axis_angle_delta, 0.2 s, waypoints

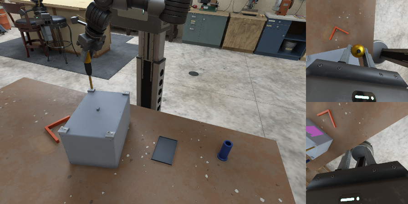R 468 -333 358, 11 21 -97, -19 -96 -23, 39. L 546 46 364, 2 -48 -88, -100 -4 -1, 34. Base. Camera 1058 660 678, -72 -38 -58, -50 87 5

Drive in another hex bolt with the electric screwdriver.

right position: 0.1 0.0 0.0
left position: 0.0 0.0 -0.4; rotation: -0.51 0.81 -0.29 0.2; gripper: 0.0
base: 0.0 0.0 0.0
